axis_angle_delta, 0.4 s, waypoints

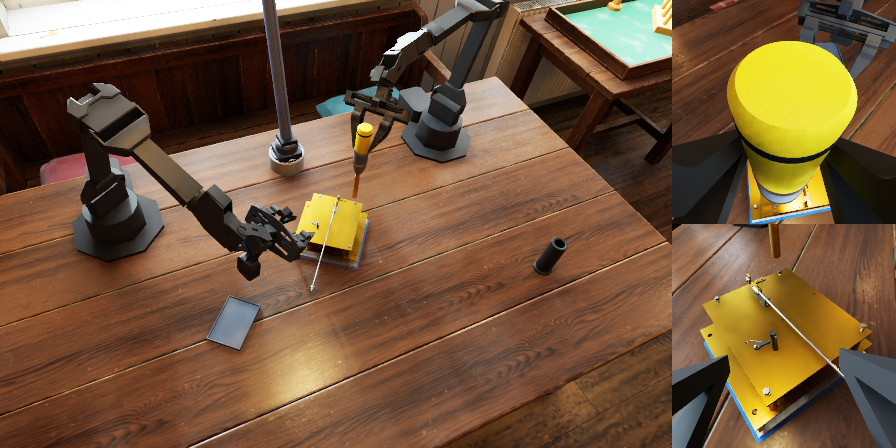R 325 -91 136, -28 78 -56, 94 34 0, 59. L 256 81 266, 51 -58 -63, -75 -66 0, 33. Camera 937 -359 1001, -54 31 -78, 42 91 7

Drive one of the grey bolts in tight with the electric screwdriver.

right position: 0.0 0.0 0.0
left position: -0.1 0.0 -0.6; rotation: -0.72 0.66 -0.22 0.4; gripper: 2.3
